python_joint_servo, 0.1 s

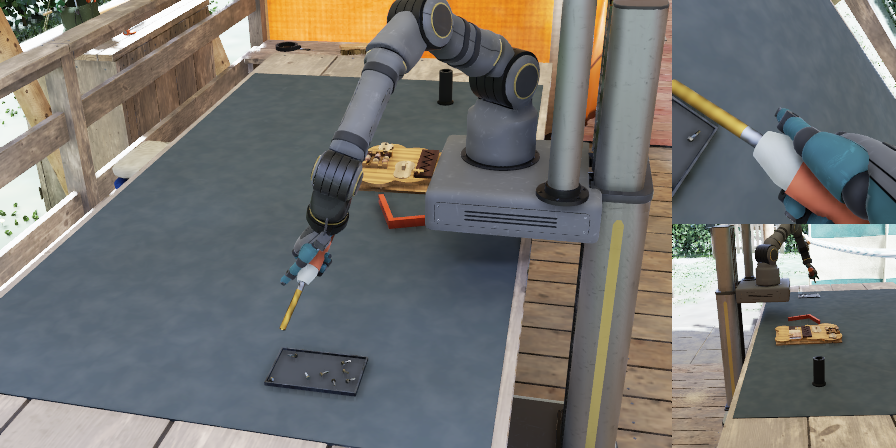R joints -53 51 18 79 -40 66 101, 302 400 118, -32 -11 -94, 91 -32 -28, 0, tips 58 79 65, 17 26 69, 4 21 57. Torso joints 589. Base. Camera -47 1532 831, 25 -85 -46, -97 -26 -4
arm.servo_j([-0.928, 0.889, 0.310, 1.380, -0.694, 1.154, 1.760])
arm.gripper.move(0.000)
arm.move_thumb(0.058, 0.079, 0.065)
arm.move_index(0.017, 0.026, 0.069)
arm.move_middle(0.004, 0.021, 0.057)
torso.move(0.589)
base.move(0.000, 0.000, 0.000)

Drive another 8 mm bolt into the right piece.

arm.servo_j([-0.917, 0.897, 0.318, 1.389, -0.610, 1.115, 1.899])
arm.move_thumb(0.054, 0.080, 0.068)
arm.move_index(0.017, 0.026, 0.062)
arm.move_middle(0.005, 0.025, 0.051)
